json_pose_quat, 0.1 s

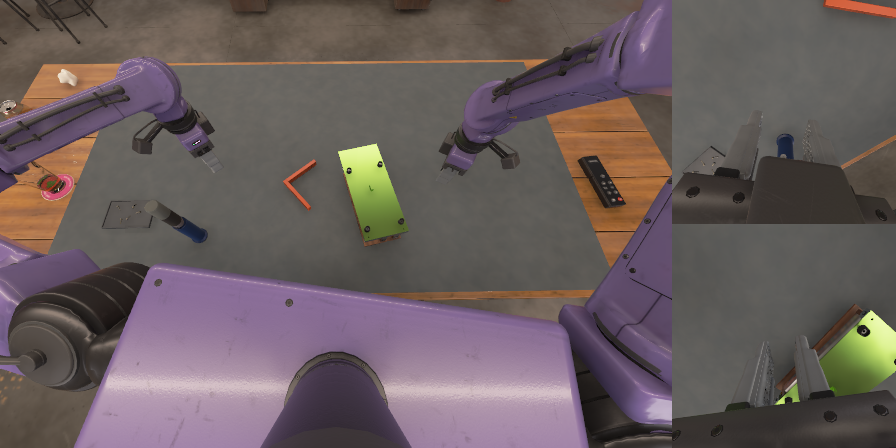R 490 -219 182, 0 0 -100, -94 34 0, 25. L 430 370 210, 0 -1 -100, -69 -73 1, 45. Base. Camera 105 8 723, 36 5 -93, 14 -99 0
{"right": {"position": [0.490, -0.219, 0.182], "rotation": [0.000, 0.572, -0.820, 0.001], "gripper": 0.025}, "left": {"position": [0.430, 0.370, 0.210], "rotation": [0.005, 0.929, -0.369, 0.004], "gripper": 0.045}, "base": [0.000, 0.000, 0.000]}

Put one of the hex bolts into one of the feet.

{"right": {"position": [0.490, -0.220, 0.182]}, "left": {"position": [0.407, 0.443, 0.199], "rotation": [0.003, 0.963, -0.270, -0.001]}}
